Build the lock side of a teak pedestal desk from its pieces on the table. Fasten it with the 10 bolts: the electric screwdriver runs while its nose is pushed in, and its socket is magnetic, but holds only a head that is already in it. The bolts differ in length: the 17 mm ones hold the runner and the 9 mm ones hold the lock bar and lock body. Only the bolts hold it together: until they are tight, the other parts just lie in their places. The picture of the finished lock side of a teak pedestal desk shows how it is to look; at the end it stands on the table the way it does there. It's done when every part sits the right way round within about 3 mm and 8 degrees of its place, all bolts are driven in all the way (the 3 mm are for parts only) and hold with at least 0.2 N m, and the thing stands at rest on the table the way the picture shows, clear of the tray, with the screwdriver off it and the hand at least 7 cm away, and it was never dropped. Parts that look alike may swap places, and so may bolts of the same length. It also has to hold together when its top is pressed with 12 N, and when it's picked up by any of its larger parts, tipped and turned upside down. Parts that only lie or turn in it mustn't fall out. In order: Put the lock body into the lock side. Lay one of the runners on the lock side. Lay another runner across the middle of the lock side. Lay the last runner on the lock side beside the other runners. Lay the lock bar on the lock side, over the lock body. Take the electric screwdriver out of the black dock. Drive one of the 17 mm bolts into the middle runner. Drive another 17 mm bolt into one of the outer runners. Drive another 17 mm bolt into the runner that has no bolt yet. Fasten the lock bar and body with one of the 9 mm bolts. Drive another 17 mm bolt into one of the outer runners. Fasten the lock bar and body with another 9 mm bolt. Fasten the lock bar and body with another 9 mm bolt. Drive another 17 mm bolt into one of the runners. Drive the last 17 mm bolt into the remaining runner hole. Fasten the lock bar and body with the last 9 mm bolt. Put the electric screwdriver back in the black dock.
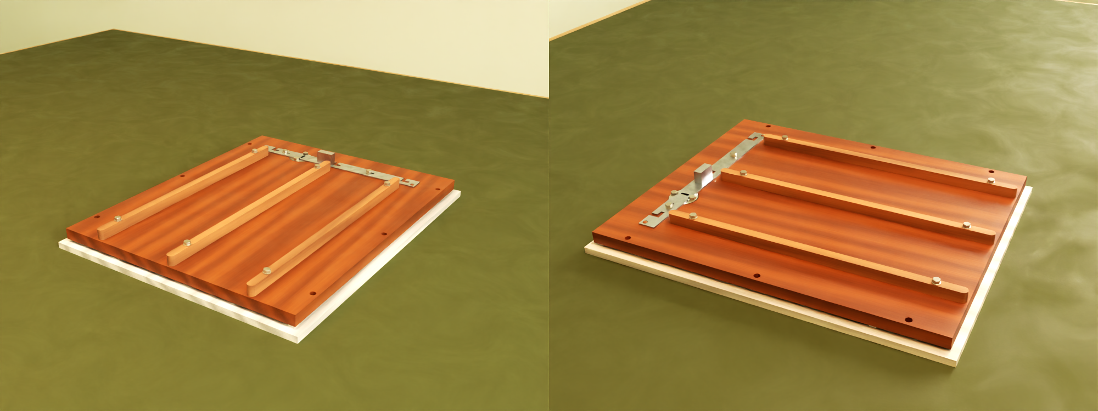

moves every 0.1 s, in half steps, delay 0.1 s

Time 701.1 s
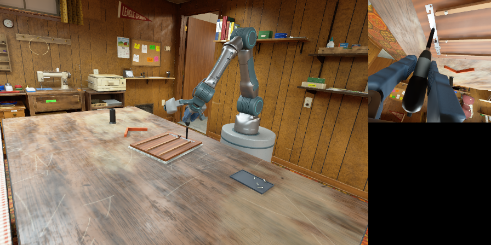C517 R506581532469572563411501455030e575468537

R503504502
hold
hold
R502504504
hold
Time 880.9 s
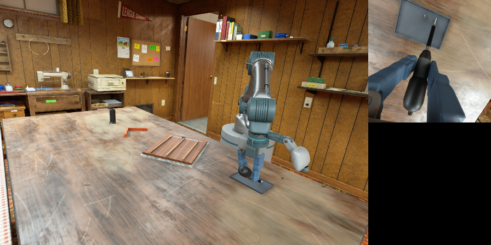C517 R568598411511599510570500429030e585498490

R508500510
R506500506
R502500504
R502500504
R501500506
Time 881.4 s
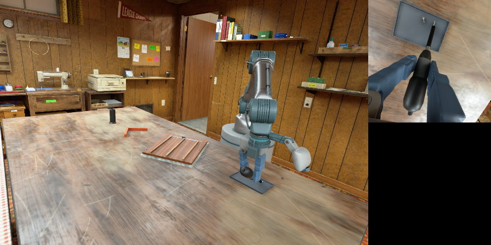C517 R570599412510599510570500429030e586497491

R501498506
R501498506
hold
R498498503
hold
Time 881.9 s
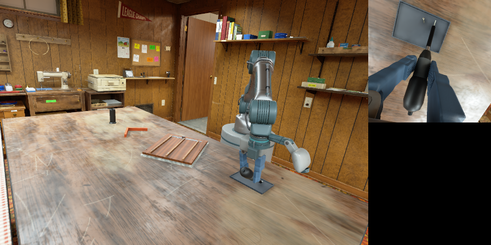C517 R570600413511599510570500429030e586497491

hold
R501494503
hold
hold
hold
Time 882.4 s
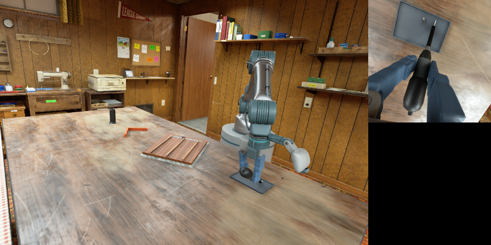C517 R570600413511599510570500429030e586497491

hold
hold
hold
R499496502
R501498503
R502498504
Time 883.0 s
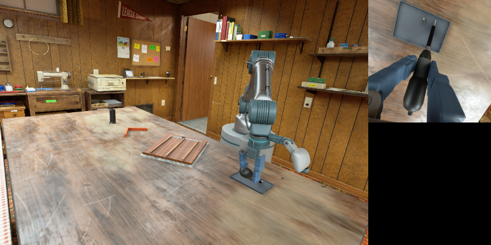C517 R569600413511599510570500429030e586497491

R504498505
R504496508
R506496509
R506496509
R506496506
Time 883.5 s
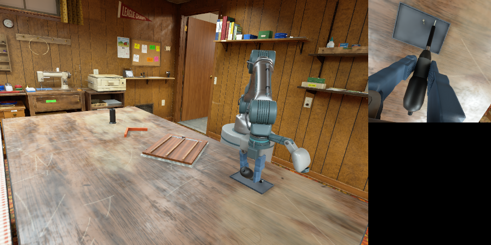C517 R571600414511599510570500429030e586496492

R504496505
hold
hold
R502498504
hold
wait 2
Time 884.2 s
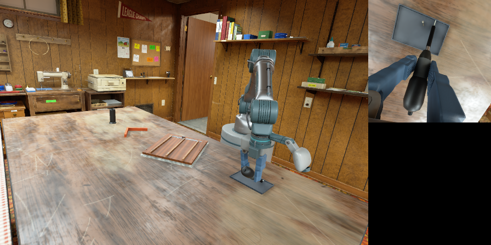C517 R571600414510599510570500429030e587496492

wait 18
R499496504
R499494504
hold
R501494506
hold
hold
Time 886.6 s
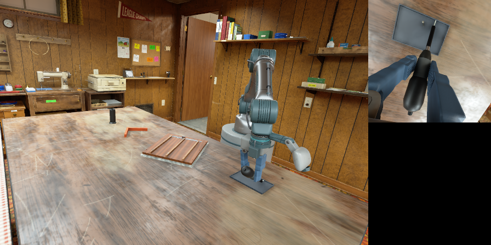C517 R571600415510599510570500429030e587495492

R501494503501500498500
R499494504502500497500
R499496504505502496500
R501498503506502494500
R503500502506500494500
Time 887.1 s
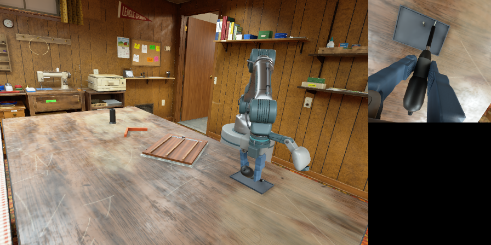C517 R571599415512599512570500428030e586497491

R502500504504500493500
R502500504503500495500
R502500504506502494500
R501500503506500494500
R501500503506500494500
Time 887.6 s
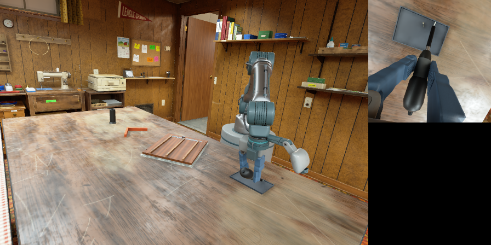C517 R571600414516598516570500429030e585500489

hold
R503496507502502497500
hold
R502496504
R502496504
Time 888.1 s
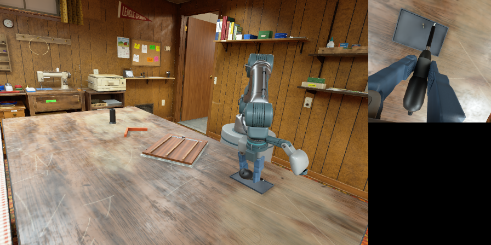C517 R570600414518597517570500428030e584501488

hold
hold
hold
hold
hold
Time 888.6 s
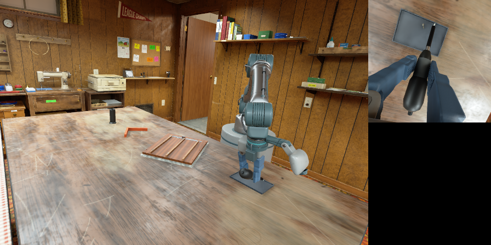C517 R570600414518597517570500428030e584501488

R500498500
R498496499
R497496498500500500500
R494492498
R494492498
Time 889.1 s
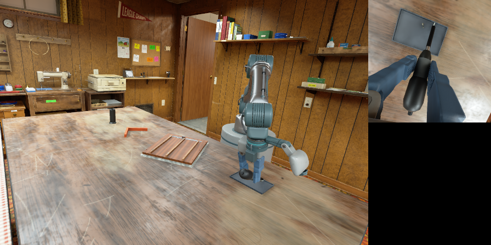C517 R570600413518597517570500429030e583502488

R493490500
R492490502
R491488503
R491490503
R492492504
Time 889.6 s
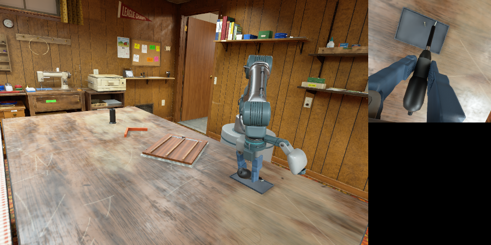C517 R568599413518597517570500428030e582502488

hold
hold
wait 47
R501494503499502502500
R498490506497508505500
R496486509493514507500
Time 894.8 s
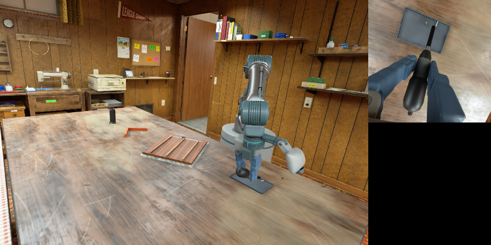C517 R567598413518597517569500428030e583501489

R494488513492516509500
R494492513493514507500
R495500511496510507500
R496502509498506503500
hold
